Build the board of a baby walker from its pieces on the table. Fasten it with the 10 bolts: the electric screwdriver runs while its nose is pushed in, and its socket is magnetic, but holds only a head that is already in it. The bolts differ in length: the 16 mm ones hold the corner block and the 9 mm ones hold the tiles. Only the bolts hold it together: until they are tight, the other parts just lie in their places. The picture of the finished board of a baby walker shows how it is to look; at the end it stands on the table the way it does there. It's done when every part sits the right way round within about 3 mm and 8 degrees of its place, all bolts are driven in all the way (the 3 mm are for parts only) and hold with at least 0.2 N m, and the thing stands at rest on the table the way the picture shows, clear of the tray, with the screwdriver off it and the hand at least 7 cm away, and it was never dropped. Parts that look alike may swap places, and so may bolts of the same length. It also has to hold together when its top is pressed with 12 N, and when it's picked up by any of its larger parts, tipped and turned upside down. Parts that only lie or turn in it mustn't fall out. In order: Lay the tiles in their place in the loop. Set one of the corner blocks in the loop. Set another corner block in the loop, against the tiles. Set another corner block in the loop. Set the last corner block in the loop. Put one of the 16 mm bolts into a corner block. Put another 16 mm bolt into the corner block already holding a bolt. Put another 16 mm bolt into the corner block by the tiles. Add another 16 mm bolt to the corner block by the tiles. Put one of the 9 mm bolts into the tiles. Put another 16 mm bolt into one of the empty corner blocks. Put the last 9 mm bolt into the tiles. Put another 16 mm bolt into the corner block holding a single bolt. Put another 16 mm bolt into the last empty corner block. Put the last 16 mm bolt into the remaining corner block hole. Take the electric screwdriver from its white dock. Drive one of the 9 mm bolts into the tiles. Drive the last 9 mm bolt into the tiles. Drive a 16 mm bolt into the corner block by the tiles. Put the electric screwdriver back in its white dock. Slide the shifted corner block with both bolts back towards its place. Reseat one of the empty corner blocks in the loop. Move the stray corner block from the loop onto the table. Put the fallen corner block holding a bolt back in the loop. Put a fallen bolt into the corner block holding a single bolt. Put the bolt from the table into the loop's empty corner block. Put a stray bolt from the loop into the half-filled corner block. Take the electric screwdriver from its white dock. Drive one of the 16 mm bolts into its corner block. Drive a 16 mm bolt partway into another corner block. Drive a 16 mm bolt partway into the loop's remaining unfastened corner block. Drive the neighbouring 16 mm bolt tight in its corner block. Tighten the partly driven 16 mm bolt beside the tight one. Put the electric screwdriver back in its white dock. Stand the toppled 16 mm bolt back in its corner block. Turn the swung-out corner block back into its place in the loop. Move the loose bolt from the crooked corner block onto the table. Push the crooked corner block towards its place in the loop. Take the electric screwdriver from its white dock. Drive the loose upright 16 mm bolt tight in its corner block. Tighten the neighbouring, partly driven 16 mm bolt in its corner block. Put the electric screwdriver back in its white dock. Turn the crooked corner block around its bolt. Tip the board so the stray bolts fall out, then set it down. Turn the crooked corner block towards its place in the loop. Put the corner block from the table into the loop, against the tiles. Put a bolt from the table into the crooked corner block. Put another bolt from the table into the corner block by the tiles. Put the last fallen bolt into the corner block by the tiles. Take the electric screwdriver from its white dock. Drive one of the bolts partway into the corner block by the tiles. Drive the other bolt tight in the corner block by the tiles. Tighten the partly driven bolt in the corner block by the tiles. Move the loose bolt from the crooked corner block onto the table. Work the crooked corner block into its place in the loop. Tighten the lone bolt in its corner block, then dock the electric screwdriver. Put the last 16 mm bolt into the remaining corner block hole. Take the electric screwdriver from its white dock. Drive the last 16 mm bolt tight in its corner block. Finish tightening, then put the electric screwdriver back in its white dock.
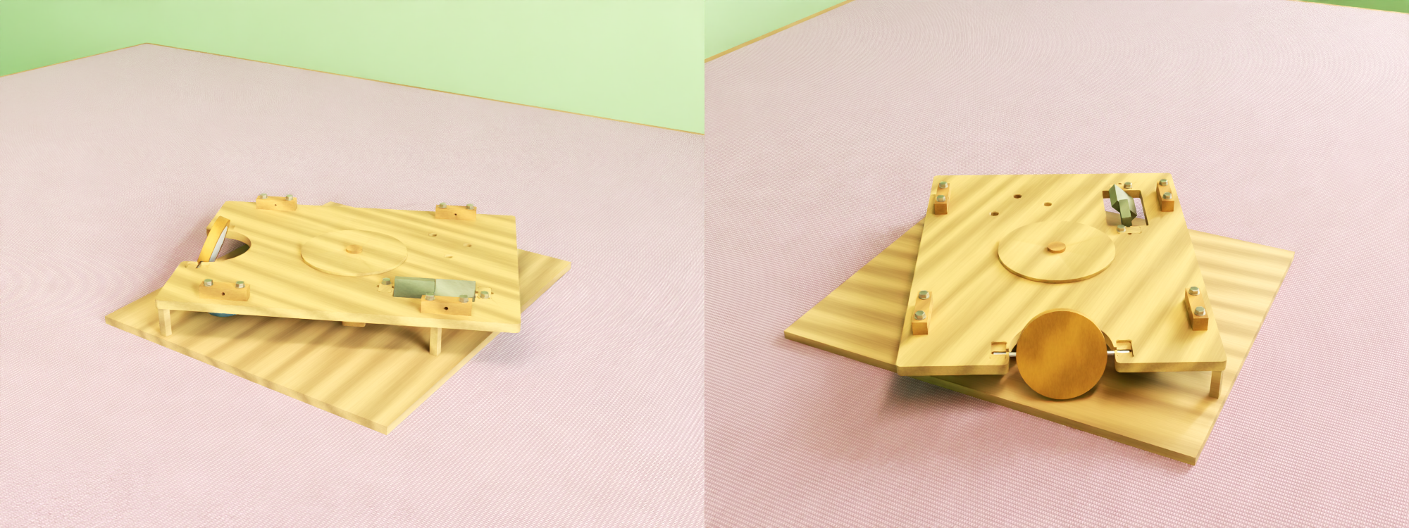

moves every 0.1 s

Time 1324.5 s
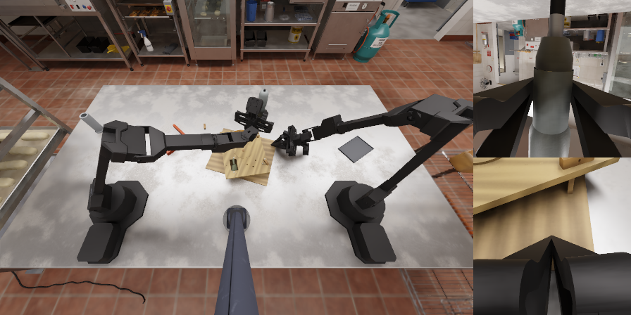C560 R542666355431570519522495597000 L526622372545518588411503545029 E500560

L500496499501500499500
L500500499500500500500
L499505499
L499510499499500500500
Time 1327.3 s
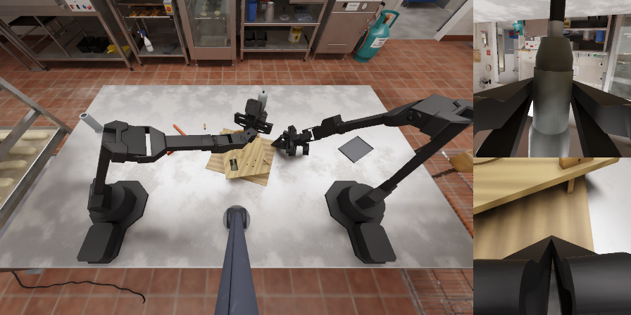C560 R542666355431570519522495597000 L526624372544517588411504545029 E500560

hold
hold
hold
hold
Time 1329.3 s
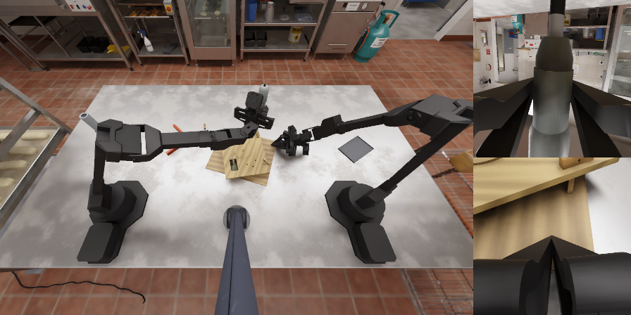C560 R542666355431570519522495597000 L526616373544517588410503544029 E500560

hold
L499452497
hold
hold
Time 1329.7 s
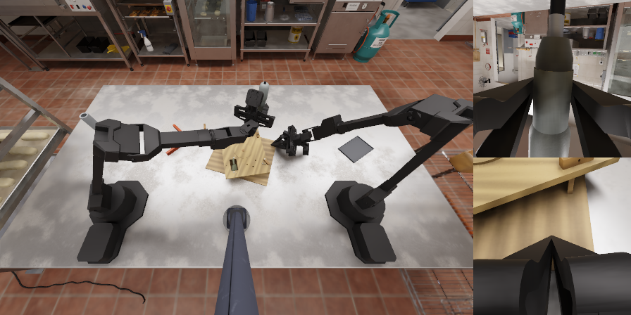C560 R542666355431570519522495597000 L526614372544517588410503544029 E500560

hold
hold
L498458497503501493500
hold
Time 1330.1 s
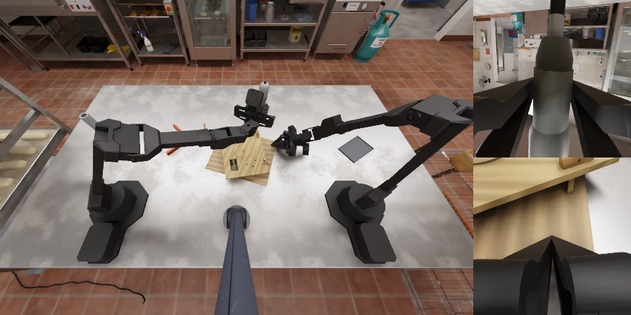C560 R542666355431570519522495597000 L526614372544517588410504544029 E500560

hold
hold
L498460498
hold
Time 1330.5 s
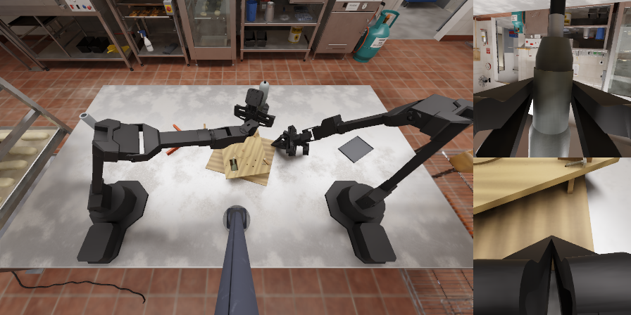C560 R542666355431570519522495597000 L526614372545517588411504545029 E500560

hold
hold
hold
hold
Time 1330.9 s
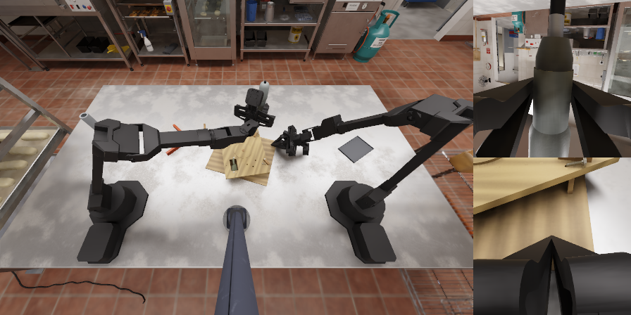C560 R542666355431570519522495597000 L526614372545517588411504545029 E500560

hold
hold
hold
hold
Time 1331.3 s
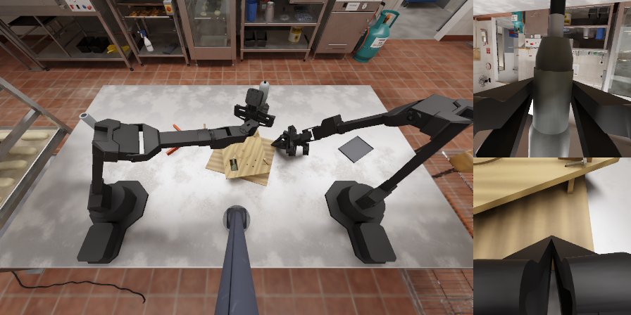C560 R542666355431570519522495597000 L526614372545517588411504545029 E500560

L498461498
hold
hold
hold
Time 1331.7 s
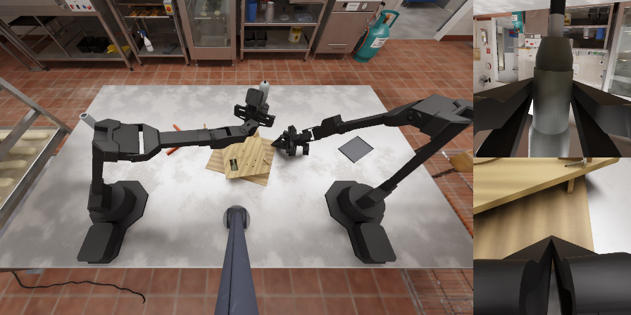C560 R542666355431570519522495597000 L526614372545516588411504545029 E500560

hold
hold
hold
hold
hold
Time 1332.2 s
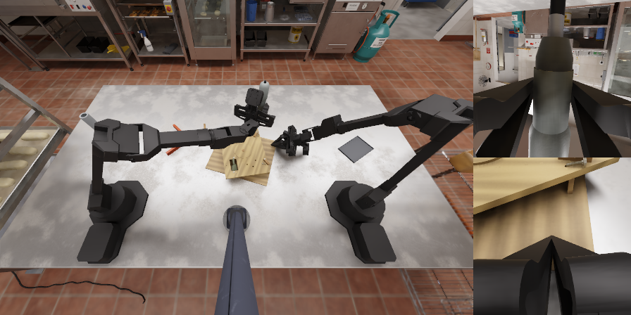C560 R542666355431570519522495597000 L526614372545516588411504545029 E500560

hold
hold
hold
hold
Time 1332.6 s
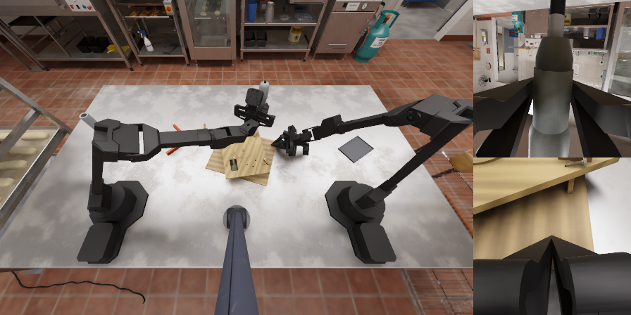C560 R542666355431570519522495597000 L526614372545516588411504545029 E500560

hold
hold
hold
hold
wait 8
